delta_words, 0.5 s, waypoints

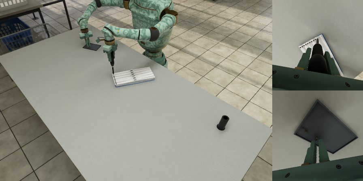R -454 935 1574, 13 96 -25, 86 1 51, 8. L -182 781 1134, 0 100 -1, 45 1 89, 34. Base. Camera 965, -1 70 72, 100 1 0

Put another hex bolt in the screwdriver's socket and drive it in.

R right 1 down 4 near 1 tipnear 3 cw 13 tipright 3 open 1 L up 1 close 10 B500500500
